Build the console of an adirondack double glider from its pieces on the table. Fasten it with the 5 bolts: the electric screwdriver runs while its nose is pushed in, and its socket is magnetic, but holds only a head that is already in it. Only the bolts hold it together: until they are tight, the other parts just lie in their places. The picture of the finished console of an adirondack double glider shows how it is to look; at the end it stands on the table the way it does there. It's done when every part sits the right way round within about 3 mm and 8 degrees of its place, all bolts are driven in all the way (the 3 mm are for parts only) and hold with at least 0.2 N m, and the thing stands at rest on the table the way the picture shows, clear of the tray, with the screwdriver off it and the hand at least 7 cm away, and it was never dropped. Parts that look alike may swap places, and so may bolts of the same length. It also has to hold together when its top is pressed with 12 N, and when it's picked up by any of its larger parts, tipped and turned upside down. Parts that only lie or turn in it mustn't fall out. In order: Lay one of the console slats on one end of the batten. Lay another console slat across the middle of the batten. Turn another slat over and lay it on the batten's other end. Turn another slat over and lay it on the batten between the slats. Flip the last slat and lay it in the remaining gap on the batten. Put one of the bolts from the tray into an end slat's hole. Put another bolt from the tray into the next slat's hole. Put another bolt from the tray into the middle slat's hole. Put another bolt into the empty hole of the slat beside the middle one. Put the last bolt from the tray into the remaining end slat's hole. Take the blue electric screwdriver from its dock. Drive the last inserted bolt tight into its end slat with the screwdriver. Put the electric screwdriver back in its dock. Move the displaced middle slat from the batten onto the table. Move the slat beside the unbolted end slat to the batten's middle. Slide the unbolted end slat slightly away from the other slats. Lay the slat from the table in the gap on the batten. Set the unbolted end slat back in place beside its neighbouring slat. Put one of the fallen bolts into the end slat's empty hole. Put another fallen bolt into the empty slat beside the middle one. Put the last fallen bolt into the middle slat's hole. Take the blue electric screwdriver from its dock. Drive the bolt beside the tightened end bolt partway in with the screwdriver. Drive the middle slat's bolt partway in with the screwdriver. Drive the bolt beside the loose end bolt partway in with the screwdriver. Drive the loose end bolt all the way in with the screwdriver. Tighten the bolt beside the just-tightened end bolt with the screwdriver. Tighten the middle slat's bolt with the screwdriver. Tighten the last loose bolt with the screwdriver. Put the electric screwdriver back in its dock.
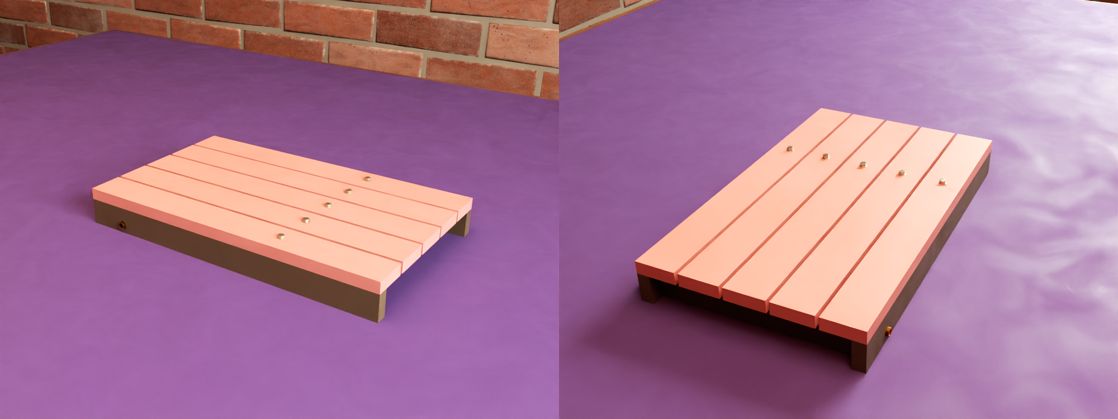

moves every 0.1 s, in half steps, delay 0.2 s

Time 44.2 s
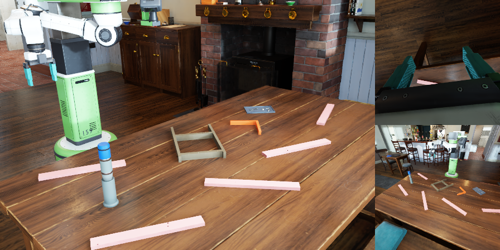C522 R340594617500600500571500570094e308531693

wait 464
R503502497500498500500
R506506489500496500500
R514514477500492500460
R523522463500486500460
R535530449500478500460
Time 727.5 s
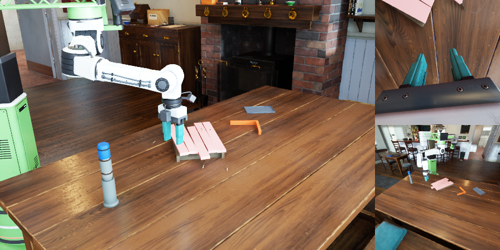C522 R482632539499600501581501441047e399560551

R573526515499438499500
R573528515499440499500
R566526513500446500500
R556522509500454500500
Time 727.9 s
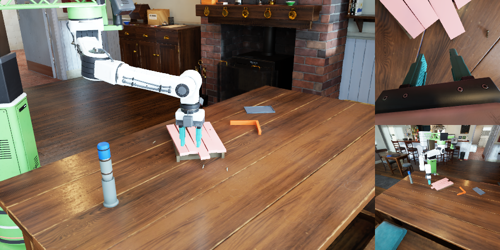C522 R497638543499600500599501483047e415564554

R541516506500466497500
R525512504499478499500
R511504501499488499500
R504502499500496500500
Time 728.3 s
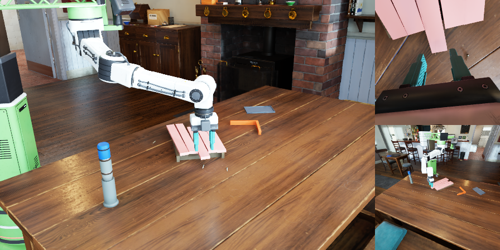C522 R507643545499600501599500514047e428568560

hold
hold
R500498503
hold
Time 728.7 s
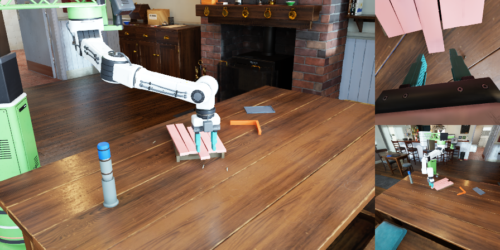C522 R509644545499600501599501517047e430569561

hold
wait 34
R500502500
R499508501
R497518506
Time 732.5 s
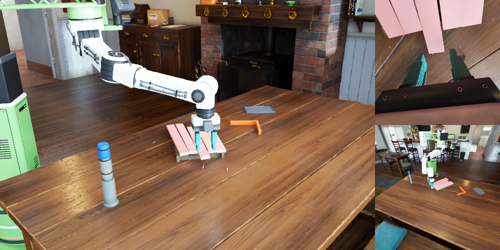C522 R509643545499600501599501517047e430568561

R495526510
R497530508
R497528506
R500522503
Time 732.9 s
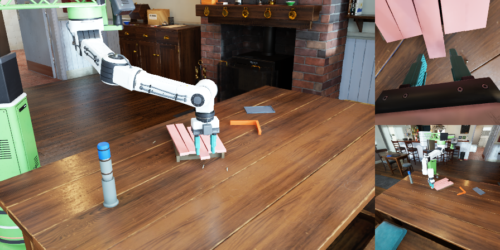C522 R508648546499600501599501517047e429570561

R500516500
R500508500
R499502501
hold
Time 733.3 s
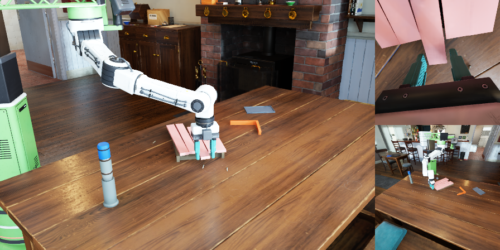C522 R508652546499600501599501517047e430573562

R500500500500502500460
R500500500500502500460
R500500500500500500460
hold
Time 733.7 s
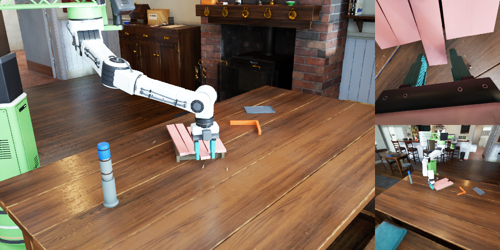C522 R508653547499600501599501516047e430573562

R500498500500500500460
R500498500500500500464
hold
hold
